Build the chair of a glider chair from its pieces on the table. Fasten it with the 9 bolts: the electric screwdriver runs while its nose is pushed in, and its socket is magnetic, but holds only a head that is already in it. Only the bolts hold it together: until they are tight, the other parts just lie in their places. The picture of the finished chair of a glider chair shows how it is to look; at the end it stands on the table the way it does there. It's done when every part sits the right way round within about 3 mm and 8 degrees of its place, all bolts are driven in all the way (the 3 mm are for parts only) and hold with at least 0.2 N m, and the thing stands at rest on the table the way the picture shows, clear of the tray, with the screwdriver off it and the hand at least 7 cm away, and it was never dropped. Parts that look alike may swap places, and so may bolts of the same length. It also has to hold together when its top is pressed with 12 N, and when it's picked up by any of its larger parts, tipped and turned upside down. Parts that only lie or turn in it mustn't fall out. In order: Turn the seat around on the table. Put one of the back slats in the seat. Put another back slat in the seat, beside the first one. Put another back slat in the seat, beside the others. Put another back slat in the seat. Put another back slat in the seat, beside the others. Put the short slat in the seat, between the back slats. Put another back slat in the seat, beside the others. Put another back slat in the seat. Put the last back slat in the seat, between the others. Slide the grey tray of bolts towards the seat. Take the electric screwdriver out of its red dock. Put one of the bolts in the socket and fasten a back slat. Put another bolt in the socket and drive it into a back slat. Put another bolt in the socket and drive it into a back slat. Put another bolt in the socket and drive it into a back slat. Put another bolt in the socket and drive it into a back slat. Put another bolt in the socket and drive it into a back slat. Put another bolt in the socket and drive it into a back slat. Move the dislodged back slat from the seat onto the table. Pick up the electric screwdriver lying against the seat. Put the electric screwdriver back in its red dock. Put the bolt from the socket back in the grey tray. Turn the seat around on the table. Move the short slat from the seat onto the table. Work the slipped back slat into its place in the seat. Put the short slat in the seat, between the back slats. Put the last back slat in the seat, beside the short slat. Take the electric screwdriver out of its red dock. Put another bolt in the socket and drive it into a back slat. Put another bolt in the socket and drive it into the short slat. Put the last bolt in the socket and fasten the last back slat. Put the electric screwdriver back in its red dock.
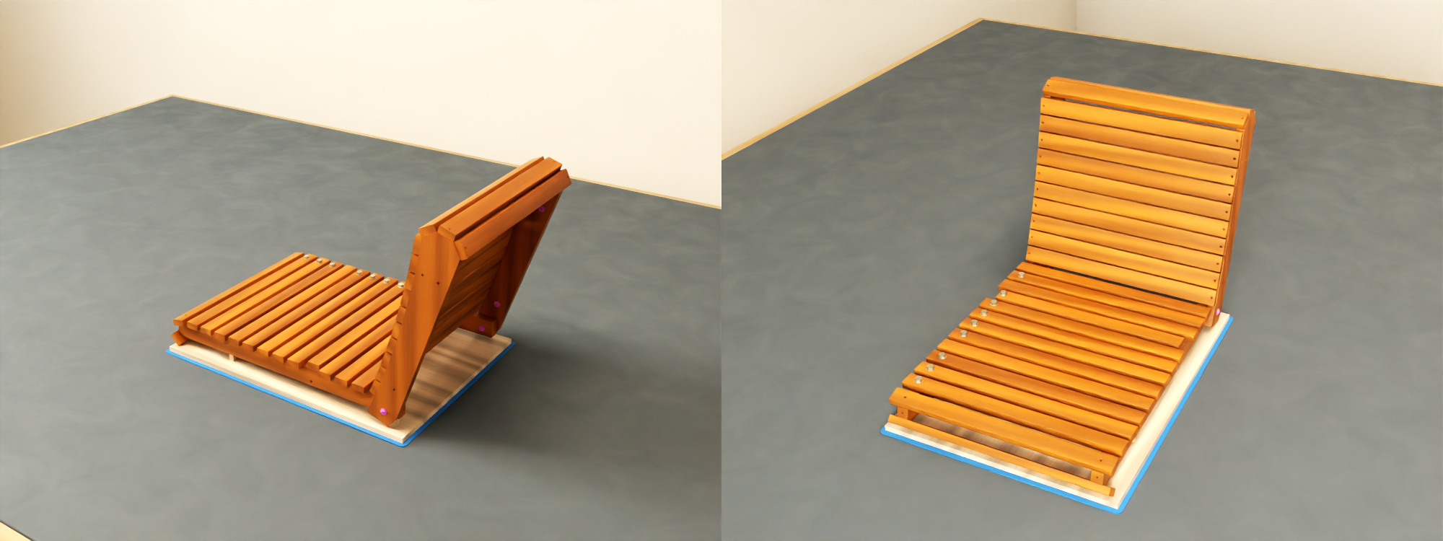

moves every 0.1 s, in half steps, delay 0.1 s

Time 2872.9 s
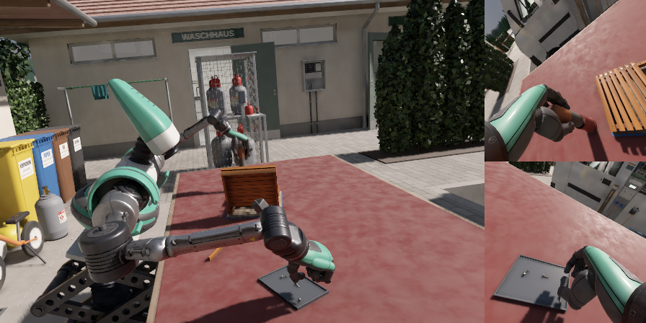C513 R529610415488595529593500538000t518536607i518558608m506543574r490540566l478539559e430574398 L496582620499600500402499478025t514474624i520435625m503433626r487441621l473439609e403568651

Lt500501500i500498500m500498500r500498500l500498500
Lt500501500i500497500m500497500r500497500l500497500
Lt500502500i500497500m500497500r500496500l500496500
Lt500507500i500492500m500492500r500489500l500488500
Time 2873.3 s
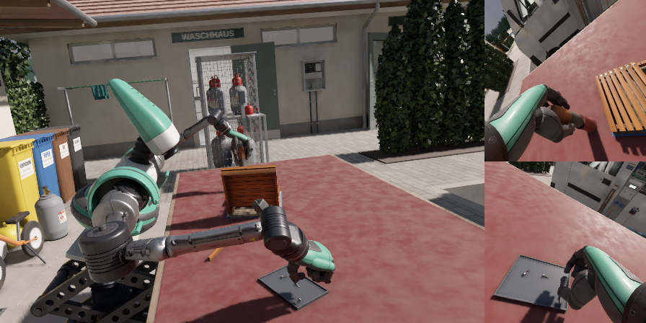C513 R529611415488595529593500538000t518536607i518558608m506543574r490540566l478539559e430574398 L496582620499600500402499478030t514477624i520433625m503431626r487439621l473437609e403568651

Lt501511500i500488500m500489499r500483500l500487500
Li500489500r500485500l500484500
Lm501495500r500489500
Lm501498500
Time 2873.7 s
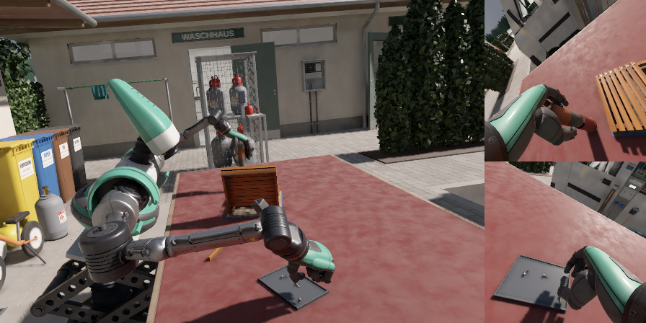C513 R529610415488595529593500538000t518536607i518558608m506543574r490540566l478539559e430574398 L496582620499600500402499478050t515486624i520421626m503420625r487423621l473422609e403568651

hold
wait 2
L498496499
L498488499
L500474500
